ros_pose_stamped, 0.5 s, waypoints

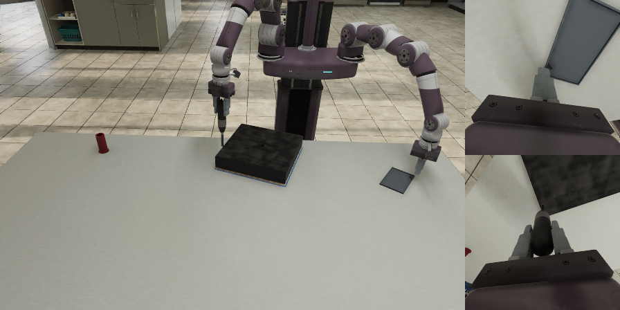R 437 -390 259, 0 0 -100, 47 88 0, 35. L 507 421 48, 1 1 -100, -50 -87 -1, 0. Base. Camera 1649 -280 877, -82 -4 -56, -6 100 0
right_pose: {position: {x: 0.4366, y: -0.3898, z: 0.2591}, orientation: {x: 0.244, y: 0.970, z: -0.001, w: 0.002}}
right_gripper: {position: 0.0348}
left_pose: {position: {x: 0.5071, y: 0.4207, z: 0.0476}, orientation: {x: -0.966, y: 0.260, z: -0.002, w: 0.003}}
left_gripper: {position: 0.0000}
base: {forward: 0.0000, left: 0.0000, turn_left: 0.000}

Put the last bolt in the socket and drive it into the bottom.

right_pose: {position: {x: 0.4366, y: -0.3896, z: 0.2766}, orientation: {x: 0.244, y: 0.970, z: -0.001, w: 0.001}}
right_gripper: {position: 0.0249}
left_pose: {position: {x: 0.5070, y: 0.4209, z: 0.0475}, orientation: {x: -0.966, y: 0.260, z: -0.002, w: 0.003}}
base: {forward: 0.0001, left: 0.0002, turn_left: 0.000}
